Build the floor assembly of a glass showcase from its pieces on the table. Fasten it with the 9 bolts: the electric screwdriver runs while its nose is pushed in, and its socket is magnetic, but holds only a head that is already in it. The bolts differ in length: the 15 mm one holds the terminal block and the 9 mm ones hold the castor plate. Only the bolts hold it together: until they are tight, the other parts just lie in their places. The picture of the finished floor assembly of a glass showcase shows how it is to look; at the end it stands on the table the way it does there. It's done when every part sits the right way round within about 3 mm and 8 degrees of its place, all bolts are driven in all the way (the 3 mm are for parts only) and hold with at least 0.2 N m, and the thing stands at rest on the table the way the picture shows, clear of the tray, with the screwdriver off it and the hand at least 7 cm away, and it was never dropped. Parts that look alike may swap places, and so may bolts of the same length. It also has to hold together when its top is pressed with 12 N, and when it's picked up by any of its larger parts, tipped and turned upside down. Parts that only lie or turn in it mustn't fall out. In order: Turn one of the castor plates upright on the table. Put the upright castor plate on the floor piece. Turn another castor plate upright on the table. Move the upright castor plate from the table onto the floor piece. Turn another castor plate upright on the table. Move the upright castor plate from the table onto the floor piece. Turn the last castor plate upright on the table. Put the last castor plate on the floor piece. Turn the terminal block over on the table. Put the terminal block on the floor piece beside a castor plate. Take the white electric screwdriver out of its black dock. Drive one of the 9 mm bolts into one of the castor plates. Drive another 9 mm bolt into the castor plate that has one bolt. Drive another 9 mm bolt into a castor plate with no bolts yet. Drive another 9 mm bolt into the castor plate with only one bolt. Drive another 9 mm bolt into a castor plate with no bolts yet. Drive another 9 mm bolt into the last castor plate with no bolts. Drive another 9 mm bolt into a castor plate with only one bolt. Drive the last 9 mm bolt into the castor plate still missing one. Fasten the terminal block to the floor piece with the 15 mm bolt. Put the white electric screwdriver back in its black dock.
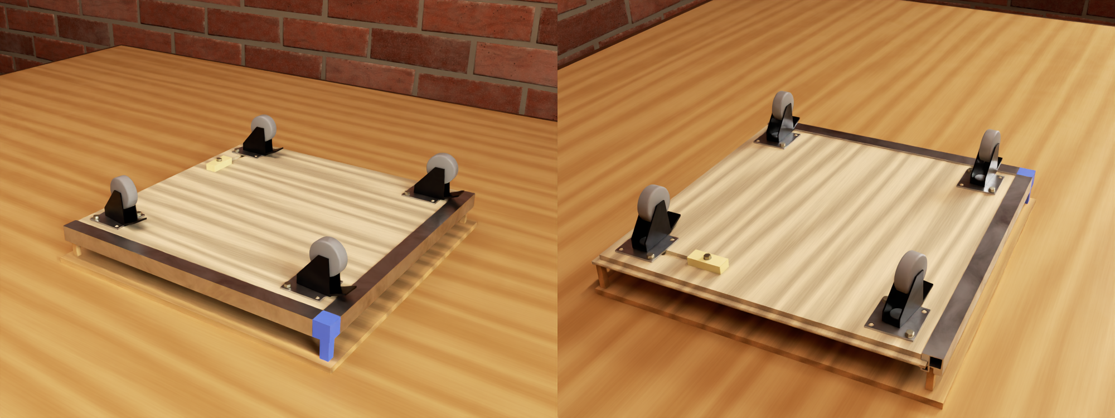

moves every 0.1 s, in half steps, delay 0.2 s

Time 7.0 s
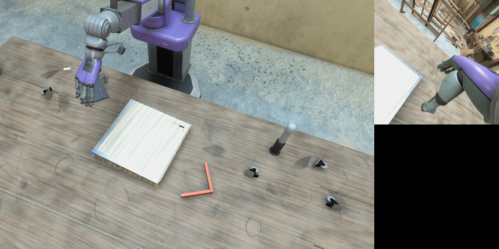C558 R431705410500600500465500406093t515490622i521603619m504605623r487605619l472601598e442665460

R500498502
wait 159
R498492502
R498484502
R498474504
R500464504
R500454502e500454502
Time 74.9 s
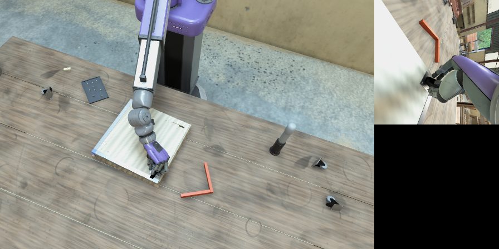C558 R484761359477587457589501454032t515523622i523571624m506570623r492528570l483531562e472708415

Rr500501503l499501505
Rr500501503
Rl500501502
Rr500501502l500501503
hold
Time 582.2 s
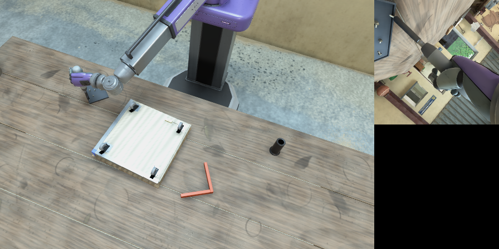C558 R390737467451504587414517451000t535564602i519532574m506529574r492526569l480527571e453718455

hold
hold
hold
hold
hold
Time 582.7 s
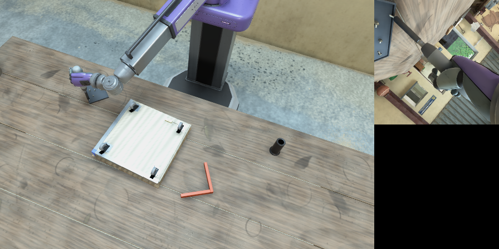C558 R390737467451504587414517451000t535564602i519532574m506529574r492526569l480527571e453718455

hold
hold
hold
hold
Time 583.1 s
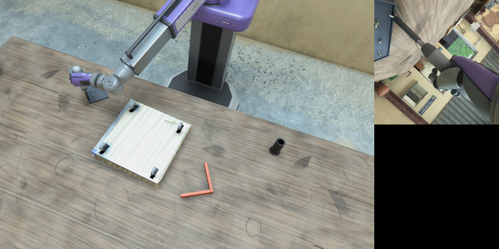C558 R390737467451504587414517451000t535564602i519532574m506529574r492526569l480527571e453718455

hold
hold
hold
hold
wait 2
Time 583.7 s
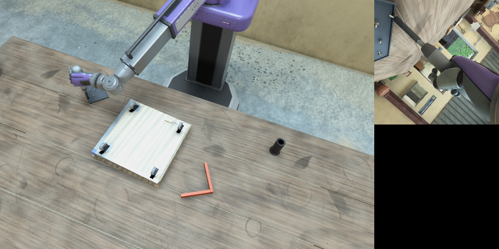C558 R390737467451504587414517451000t535564602i519532574m506529574r492526569l480527571e453718455

hold
hold
hold
hold
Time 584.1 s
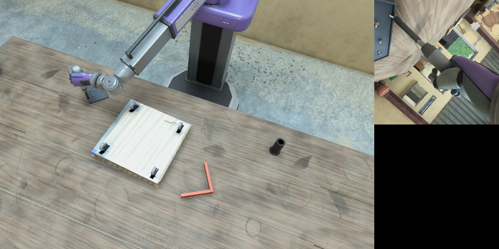C558 R390737467451504587414517451000t535564602i519532574m506529574r492526569l480527571e453718455

hold
hold
hold
hold
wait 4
